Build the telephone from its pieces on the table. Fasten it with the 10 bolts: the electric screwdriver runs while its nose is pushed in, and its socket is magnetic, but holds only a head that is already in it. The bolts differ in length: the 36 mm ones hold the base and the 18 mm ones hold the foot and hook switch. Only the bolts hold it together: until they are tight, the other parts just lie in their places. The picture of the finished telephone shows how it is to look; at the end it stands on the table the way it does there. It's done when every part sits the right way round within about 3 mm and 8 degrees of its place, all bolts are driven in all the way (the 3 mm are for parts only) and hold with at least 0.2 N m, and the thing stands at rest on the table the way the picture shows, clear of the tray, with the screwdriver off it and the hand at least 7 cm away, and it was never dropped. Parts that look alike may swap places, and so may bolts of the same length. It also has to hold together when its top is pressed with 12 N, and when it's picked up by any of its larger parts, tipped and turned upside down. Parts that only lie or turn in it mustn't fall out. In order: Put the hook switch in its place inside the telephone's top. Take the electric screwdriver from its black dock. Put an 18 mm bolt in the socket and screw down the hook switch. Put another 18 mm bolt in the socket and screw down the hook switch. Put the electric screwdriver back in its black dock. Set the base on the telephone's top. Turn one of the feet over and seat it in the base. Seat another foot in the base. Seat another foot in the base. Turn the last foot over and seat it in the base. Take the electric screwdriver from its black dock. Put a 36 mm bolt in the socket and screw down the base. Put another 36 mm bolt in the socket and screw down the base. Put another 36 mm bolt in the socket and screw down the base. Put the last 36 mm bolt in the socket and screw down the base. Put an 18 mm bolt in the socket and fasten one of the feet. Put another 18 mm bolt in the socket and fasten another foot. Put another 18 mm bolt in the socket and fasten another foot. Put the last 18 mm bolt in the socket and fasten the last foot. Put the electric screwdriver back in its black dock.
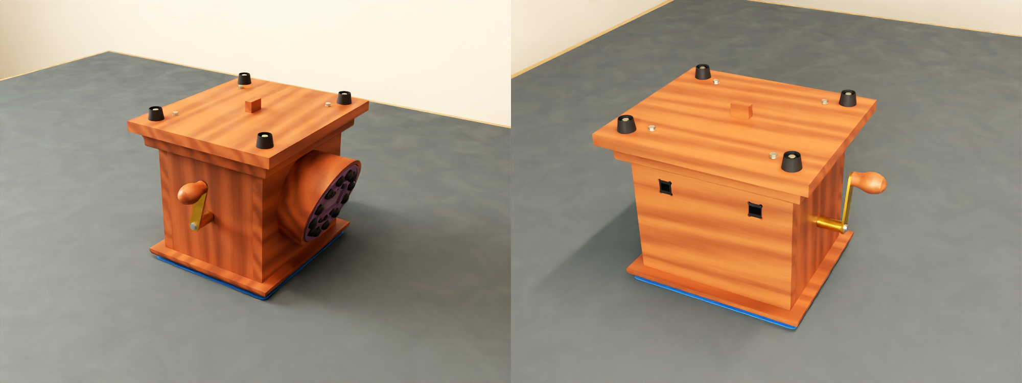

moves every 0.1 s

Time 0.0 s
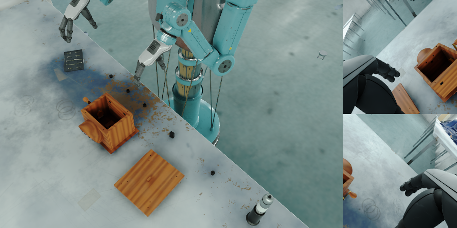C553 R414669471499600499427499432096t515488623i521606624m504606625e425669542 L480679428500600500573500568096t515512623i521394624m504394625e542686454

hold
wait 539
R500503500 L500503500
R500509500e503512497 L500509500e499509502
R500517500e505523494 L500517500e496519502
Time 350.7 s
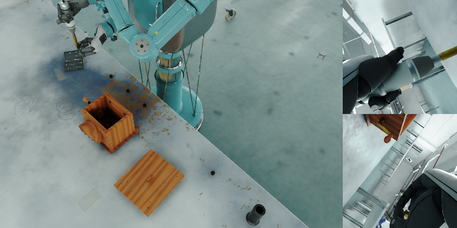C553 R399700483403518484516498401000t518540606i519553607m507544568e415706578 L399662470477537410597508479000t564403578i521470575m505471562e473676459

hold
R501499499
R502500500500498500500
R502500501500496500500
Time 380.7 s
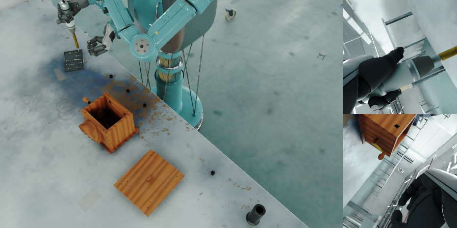C553 R409702486406518470530497405003t518534606i518560607m507543574e416707586 L399662470477537410597508479000t564403578i521470575m505471562e473676459

hold
hold
hold
hold
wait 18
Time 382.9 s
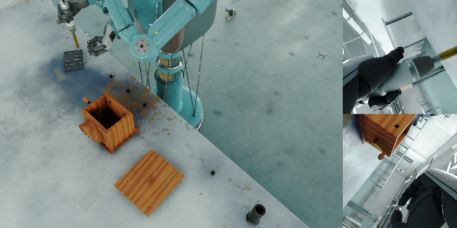C553 R409702486406518470530497405003t518534606i518560607m507543574e416707586 L399662470477537410597508479000t564403578i521470575m505471562e473676459

hold
hold
hold
hold
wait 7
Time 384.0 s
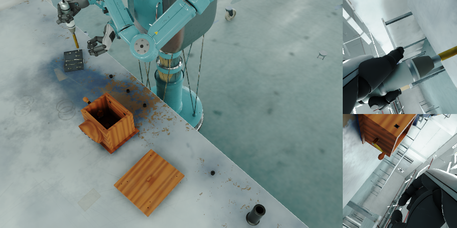C553 R409702486406518470530497405003t518534606i518560607m507543574e416707586 L399662470477537410597508479000t564403578i521470575m505471562e473676459

hold
hold
hold
hold
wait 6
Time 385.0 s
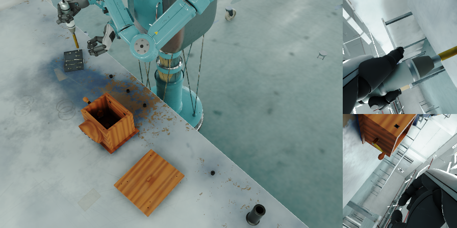C553 R409702486406518470530497405003t518534606i518560607m507543574e416707586 L399662470477537410597508479000t564403578i521470575m505471562e473676459

hold
hold
hold
hold
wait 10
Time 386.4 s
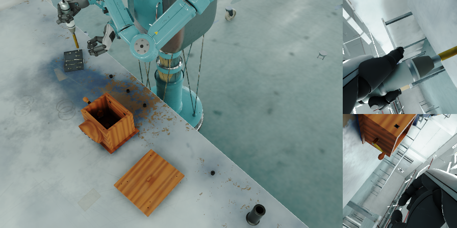C553 R409702486406518470530497405003t518534606i518560607m507543574e416707586 L399662470477537410597508479000t564403578i521470575m505471562e473676459

hold
hold
hold
hold
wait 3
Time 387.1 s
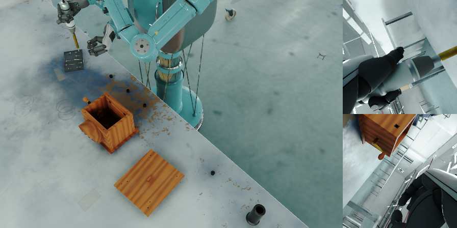C553 R409702486406518470530497405003t518534606i518560607m507543574e416707586 L399662470477537410597508479000t564403578i521470575m505471562e473676459

hold
hold
hold
hold
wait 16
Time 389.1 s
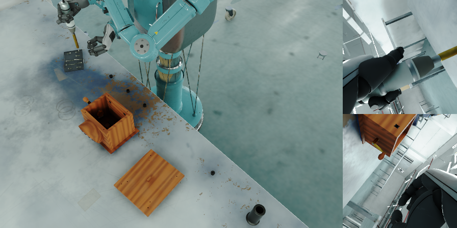C553 R409702486406518470530497405003t518534606i518560607m507543574e416707586 L399662470477537410597508479000t564403578i521470575m505471562e473676459

hold
hold
hold
hold
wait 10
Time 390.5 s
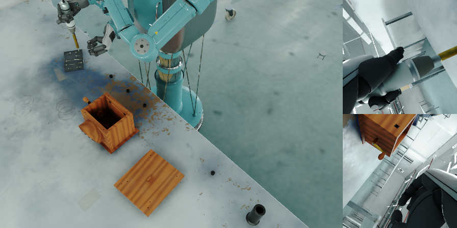C553 R409702486406518470530497405003t518534606i518560607m507543574e416707586 L399662470477537410597508479000t564403578i521470575m505471562e473676459

hold
hold
hold
hold
hold
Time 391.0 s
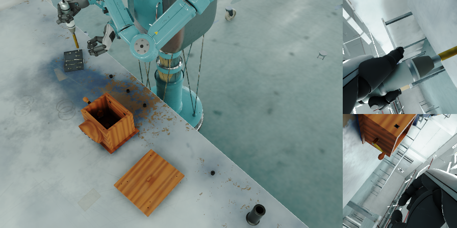C553 R409702486406518470530497405003t518534606i518560607m507543574e416707586 L399662470477537410597508479000t564403578i521470575m505471562e473676459

hold
hold
hold
hold
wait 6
